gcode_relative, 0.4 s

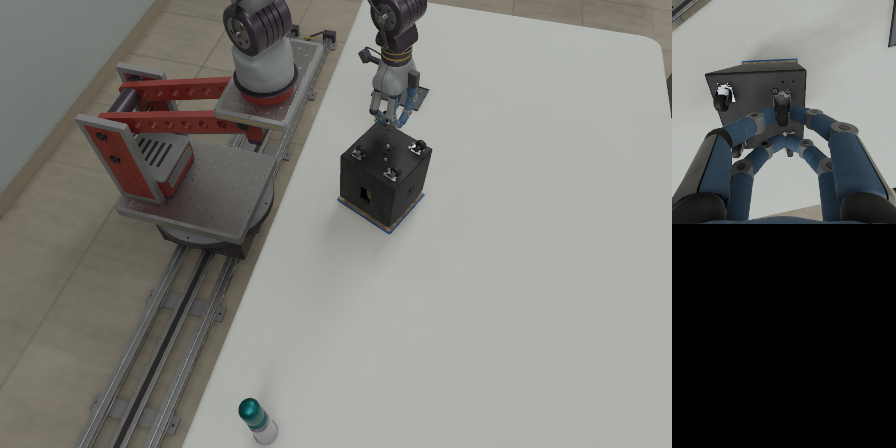R 681 -189 236, 7 -5 -100, 41 91 -1, 14, tips 18 -16 146, 18 14 146, -18 7 146, -18 -4 146. Base. Camera 768 -963 1001, -15 52 -84, 96 27 0

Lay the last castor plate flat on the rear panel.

G91 G1 X0.4 Y4.2 Z-7.5 A-0.1 B-0.4 C0.6 S0.0
